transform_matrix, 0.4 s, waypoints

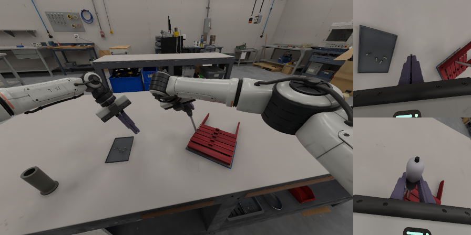R 658 -37 158, 64 -38 -67, -12 -91 40, 29. L 571 209 81, 1 -46 -89, 59 -71 38, 2. Base. Camera 158 3 450, 82 3 -57, 4 -100 0
right matrix: 0.758 -0.116 0.642 0.658 0.182 -0.907 -0.379 -0.037 0.626 0.404 -0.667 0.158; gripper: 0.029
left matrix: 0.807 0.591 0.011 0.571 0.529 -0.713 -0.460 0.209 -0.264 0.377 -0.888 0.081; gripper: 0.002
base: 0.000 0.000 0.000

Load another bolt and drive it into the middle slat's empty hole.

right matrix: 0.750 -0.121 0.650 0.660 0.169 -0.915 -0.365 -0.032 0.640 0.384 -0.666 0.184; gripper: 0.020
left matrix: 0.994 0.107 0.012 0.579 0.090 -0.762 -0.641 0.180 -0.059 0.638 -0.768 0.083; gripper: 0.000
base: 0.000 0.000 0.001
